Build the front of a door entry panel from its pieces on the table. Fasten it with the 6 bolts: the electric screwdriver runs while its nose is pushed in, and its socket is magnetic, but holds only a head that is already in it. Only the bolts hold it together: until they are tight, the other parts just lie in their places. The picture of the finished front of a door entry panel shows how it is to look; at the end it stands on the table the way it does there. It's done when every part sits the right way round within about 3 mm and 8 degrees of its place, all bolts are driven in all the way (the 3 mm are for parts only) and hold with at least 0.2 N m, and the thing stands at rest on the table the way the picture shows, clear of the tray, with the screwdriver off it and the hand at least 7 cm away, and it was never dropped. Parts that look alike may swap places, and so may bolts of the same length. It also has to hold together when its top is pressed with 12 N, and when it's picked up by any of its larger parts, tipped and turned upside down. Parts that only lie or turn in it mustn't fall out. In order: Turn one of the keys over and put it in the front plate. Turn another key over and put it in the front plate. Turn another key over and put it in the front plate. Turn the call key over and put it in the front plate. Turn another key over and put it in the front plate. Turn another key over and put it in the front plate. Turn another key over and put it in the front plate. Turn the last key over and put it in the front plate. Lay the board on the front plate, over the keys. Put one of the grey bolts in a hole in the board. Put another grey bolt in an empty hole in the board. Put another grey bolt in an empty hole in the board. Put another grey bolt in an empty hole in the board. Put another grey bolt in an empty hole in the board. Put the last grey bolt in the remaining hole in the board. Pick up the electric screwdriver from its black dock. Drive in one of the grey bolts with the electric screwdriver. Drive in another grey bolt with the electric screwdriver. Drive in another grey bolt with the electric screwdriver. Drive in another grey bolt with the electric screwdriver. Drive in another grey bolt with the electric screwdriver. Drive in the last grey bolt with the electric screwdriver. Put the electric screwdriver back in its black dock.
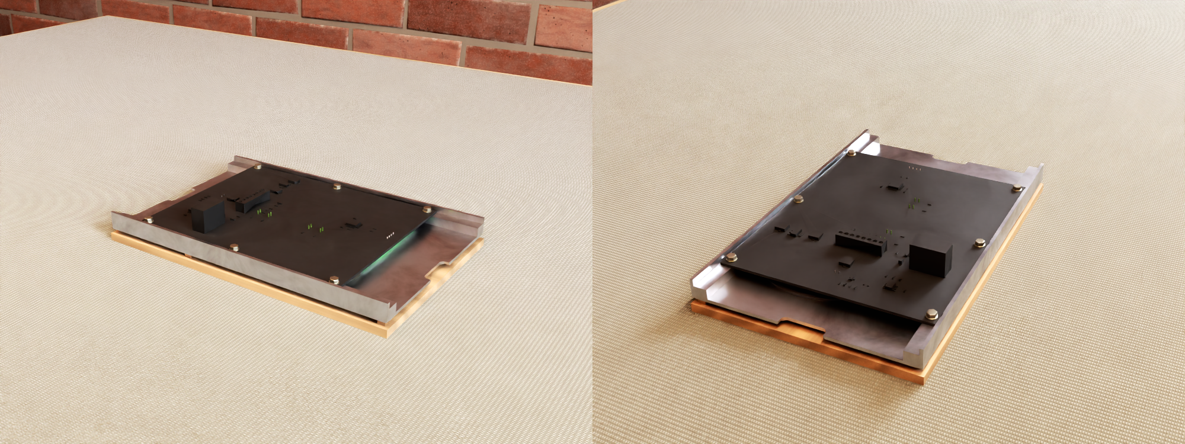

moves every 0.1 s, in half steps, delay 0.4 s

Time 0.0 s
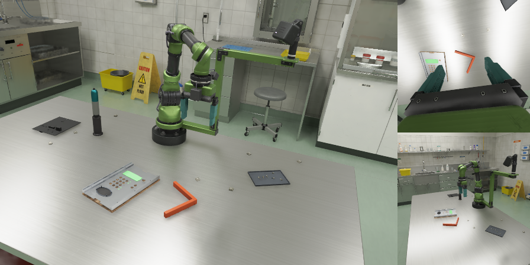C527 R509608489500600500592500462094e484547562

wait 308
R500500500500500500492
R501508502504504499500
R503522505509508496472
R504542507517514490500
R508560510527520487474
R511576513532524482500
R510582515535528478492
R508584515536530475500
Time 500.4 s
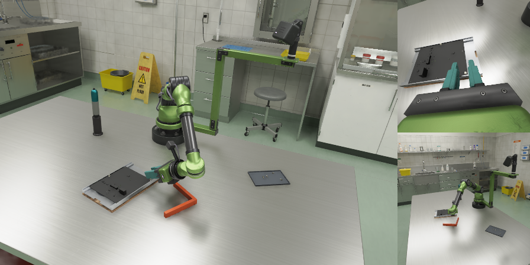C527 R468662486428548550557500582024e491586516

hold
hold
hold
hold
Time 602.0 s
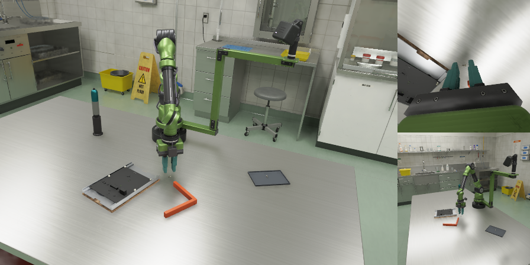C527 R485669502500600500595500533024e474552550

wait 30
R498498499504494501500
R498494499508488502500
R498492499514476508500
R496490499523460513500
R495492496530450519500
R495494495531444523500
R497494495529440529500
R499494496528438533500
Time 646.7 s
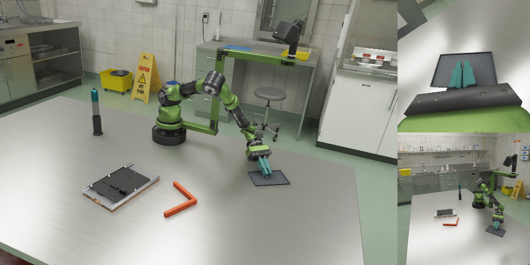C527 R585672507529548417406500467006e523586531

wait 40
R500500500
R500496500
R498488499
R494476498
R487464494502504501500e476476498
R469458485508510502500
R450458478512516503500
R432458469515522504500
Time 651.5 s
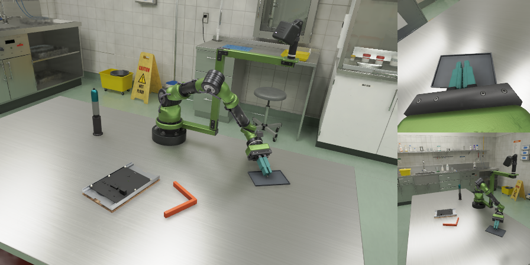C527 R585669507529548417406500466006e521584532

R419460463517526505500
R412464459520528503500e419464492
R410470459520528503500
R408476456520528501500
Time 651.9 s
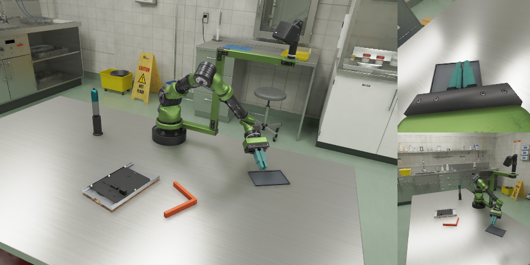C527 R574660503519555419403500477006e510575531

R408480456521528499500
R406484456521530499500e423484502
R406486456521530499500
R404490455521530498500
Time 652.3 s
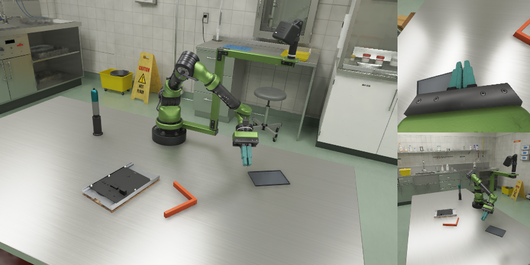C527 R555653494501567426400500498006e492567530

R404492455520530495500e432498504
R404496455520530495500
R404498455521530493500
R404500457521528491500
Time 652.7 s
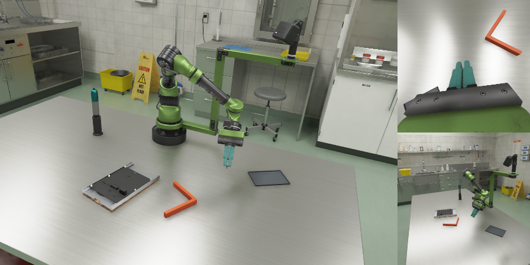C527 R534650484487578439402500521006e476564531

R401502458519528491500e442516501
R401504458517530492500
R401508458517530490500
R403510459518530488500
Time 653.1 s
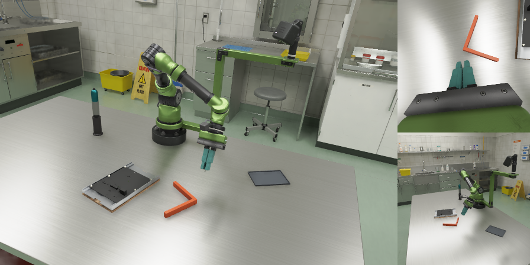C527 R513649474480588457409500542006e462565532

R403510459516530488500e455532492
R401512458516528488500
R401514458514528485500
R403516459512530485500
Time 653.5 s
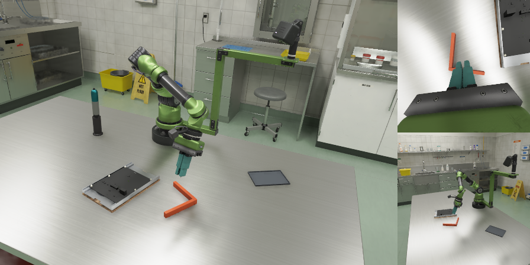C527 R491651465480594474421500561006e451570532

R405518460512530485500
R405520460513528483500
R409522461511526482500
R424526469508522488500
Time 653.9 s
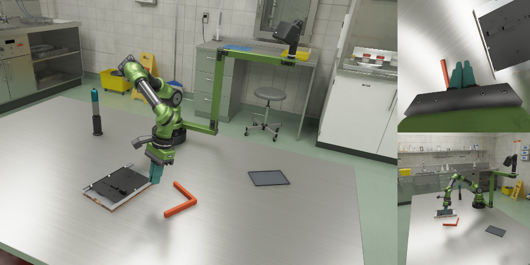C527 R470654456486598489436500577006e443578530

R440530475505518491500e489550478
R465532484502510494500
R486530492501504498500
R497522497500502500500
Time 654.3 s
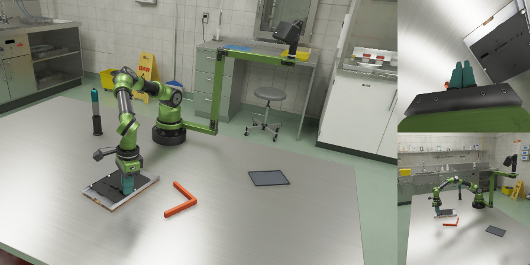C527 R451659448497600499453500588006e439589524

R498516499
hold
hold
hold
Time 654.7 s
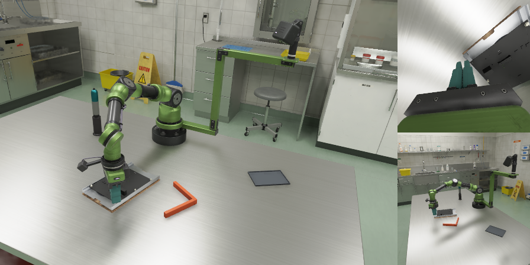C527 R446665446501600500457500591006e438595522

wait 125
R495502511
R485504525
R484506527
R493510517
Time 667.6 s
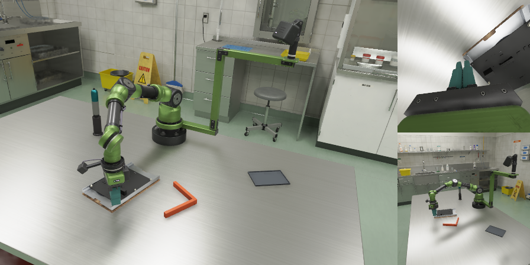C527 R446666446500600500458500591006e438595522

R502510509
hold
R502502501
hold
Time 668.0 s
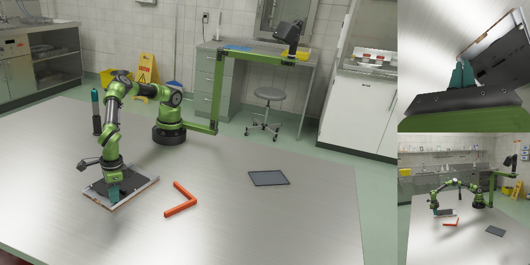C527 R443667450500600500457500591006e434593526

R500502500
hold
hold
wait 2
R502502501
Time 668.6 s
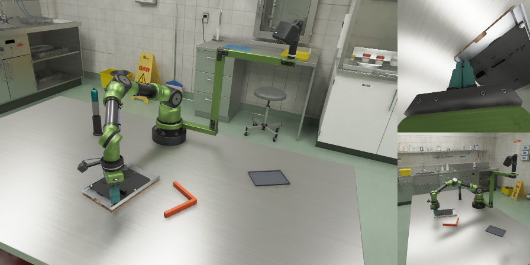C527 R444668451500600500458500591006e433594526

hold
hold
R501500502
R499500502
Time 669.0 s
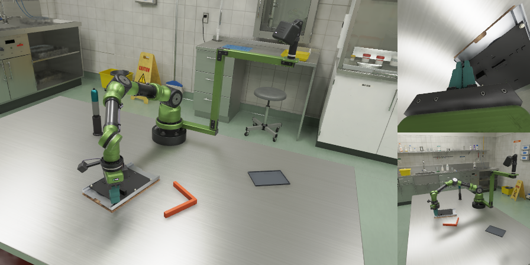C527 R444668451500600500458500591006e433594526

hold
hold
R501502498
hold
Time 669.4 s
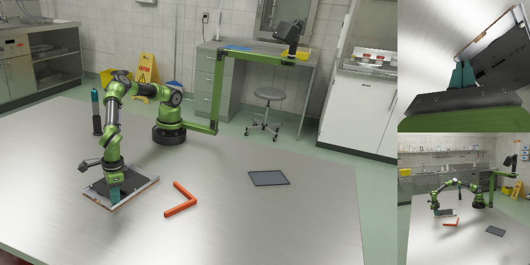C527 R444668451500600500458500591006e433593526

R500502500
R500502500
R500504500
hold
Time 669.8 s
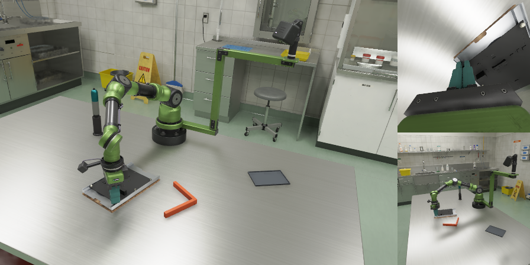C527 R444669451500600500458500591006e433594526

hold
hold
hold
hold
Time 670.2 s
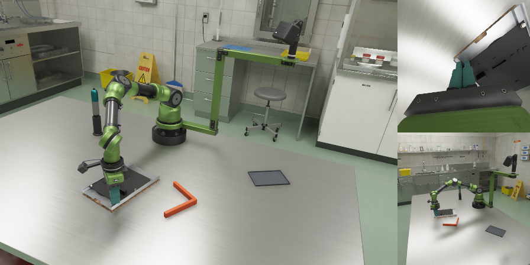C527 R444669451500600500458500591006e433594526

R502500501500500500507
hold
hold
hold
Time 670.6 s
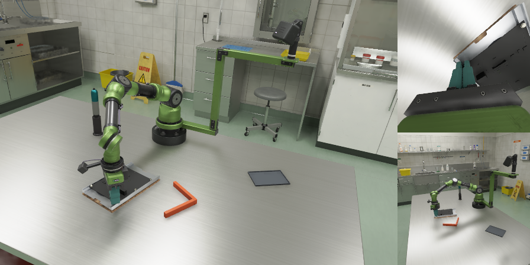C527 R444669451500600500458500591006e433594526

hold
R500496500
R500492500500500500505
R502486501
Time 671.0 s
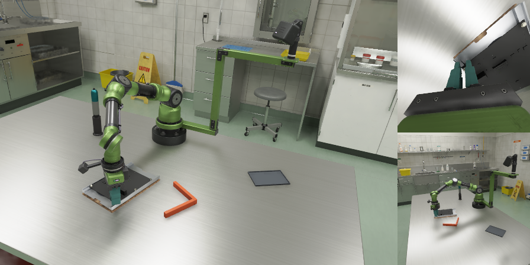C527 R444669451500600500458500591013e433594526

R503482503500500500506
R505482504
R506484502
R504490501
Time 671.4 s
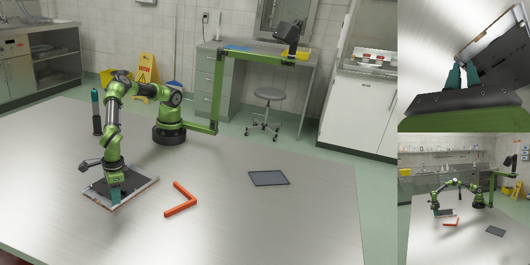C527 R444668451500600500458500591018e434593526

hold
hold
hold
hold
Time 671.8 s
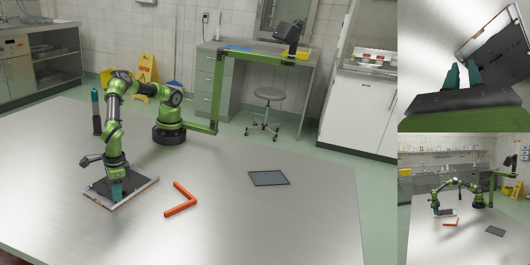C527 R445664452500600500458500591024e434591527

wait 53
R500500500500502500500
R500500500500510500500
R500500500500522500500
R500500500500542500500e496504501
R500500500500560500500
R500502500501572498500
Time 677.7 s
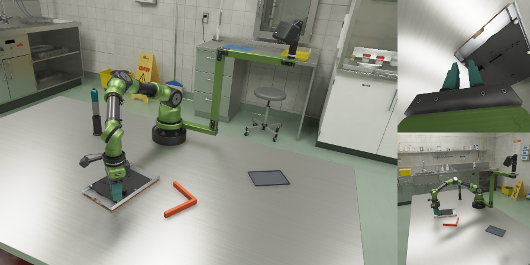C527 R445664452500600500459500591024e434591527

R502502501500578500493
R502502501500580500500
R502502501500580500500e500500500
R500500500500582500500
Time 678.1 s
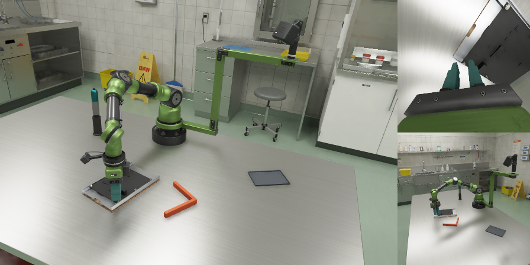C527 R445664452500600500494500600024e434591527

R500502500500580500500
R500502500500574500500
R500500500500568500500
R502500501500550500500e498500501
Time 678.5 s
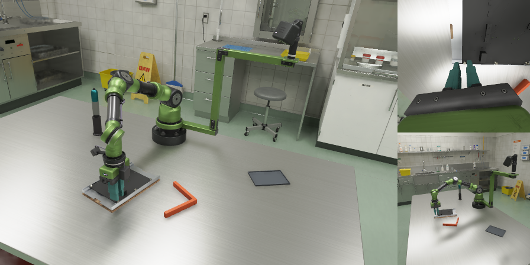C527 R445665452501600500552500585017e435590527

R502500501500530500500
R500500500500516500500
hold
R500500500
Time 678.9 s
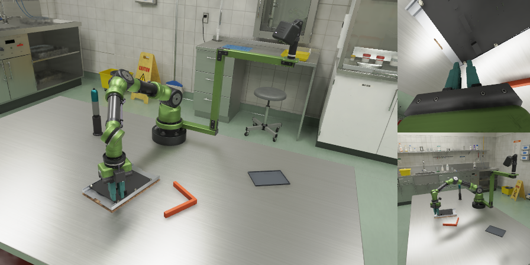C527 R445665452500600500588500547017e435589527

hold
hold
hold
hold
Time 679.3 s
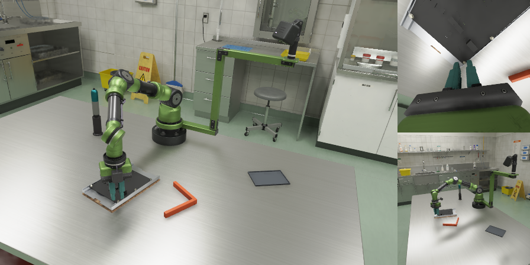C527 R446665452500600500593500538017e435589527

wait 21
R500504500500504500500
R500512500500514500500
R500516500500520500500
R500516500500516500500
R501514498500508500500
R500510500
R500508500
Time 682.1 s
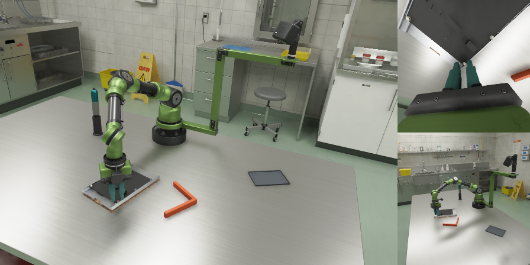C527 R446667452500600500596500529017e435590527

R500508500
R500506500
hold
hold
